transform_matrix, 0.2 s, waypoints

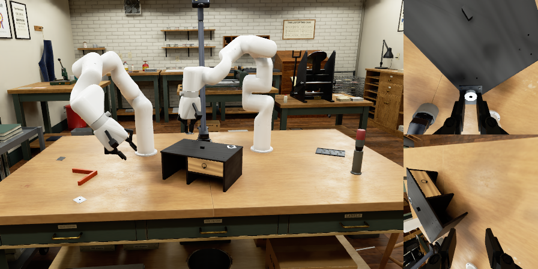R 527 -337 174, -15 58 -80, 16 -79 -60, 48. L 300 -86 207, -2 -8 -100, 42 -90 6, 19. Camera 1756 -84 585, -96 4 -27, 5 100 -1
right matrix: 0.975 0.161 -0.151 0.527 0.220 -0.785 0.579 -0.337 -0.026 -0.598 -0.801 0.174; gripper: 0.048
left matrix: 0.906 0.423 -0.020 0.300 0.420 -0.904 -0.078 -0.086 -0.051 0.062 -0.997 0.207; gripper: 0.019

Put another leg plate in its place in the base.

right matrix: 0.978 0.173 -0.116 0.547 0.207 -0.870 0.448 -0.381 -0.024 -0.462 -0.887 0.154
left matrix: 0.891 0.454 -0.002 0.296 0.454 -0.891 -0.008 -0.091 -0.005 0.007 -1.000 0.195; gripper: 0.000
